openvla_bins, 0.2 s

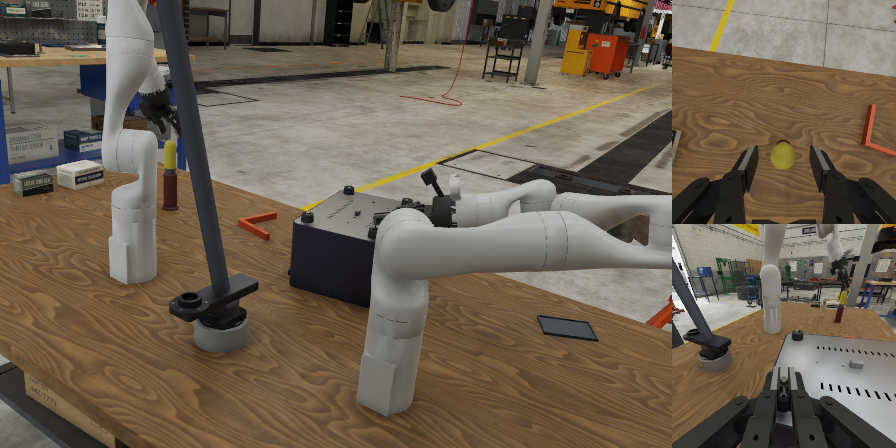R 106 -13 1278, -97 8 23, 19 -32 93, 8. L -469 -269 1703, 14 67 73, 90 23 -38, 57. Camera 627, 10 -93 -35

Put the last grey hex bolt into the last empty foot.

127 131 129 128 128 128 0 128 128 128 128 128 128 169
